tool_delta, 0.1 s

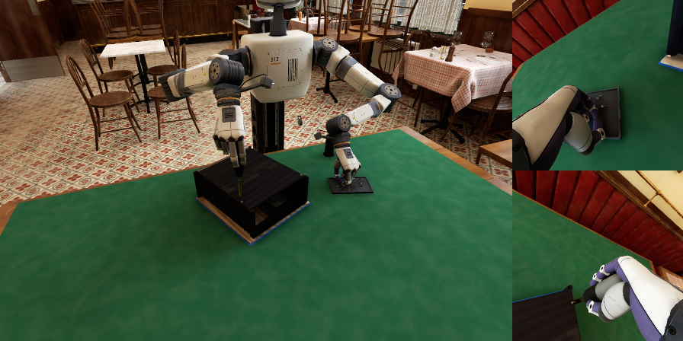R -60 409 680, 4 100 3, 1 3 -100, 25, tips 14 23 124, 24 61 126, 6 65 126, -10 43 56, -22 42 51. L 292 683 922, -15 99 -7, -42 0 91, 0, tips 18 -39 105, 19 -52 107, 7 -44 65, -10 -41 58, -21 -41 53. Base. Camera 1441, -2 55 83, 100 4 0

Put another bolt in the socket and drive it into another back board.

R500500499500500500485t502525492i498490497m499486494r500500500l500500500 L499500501500500500501t501498499i501504498m500500500r499499499l500500500
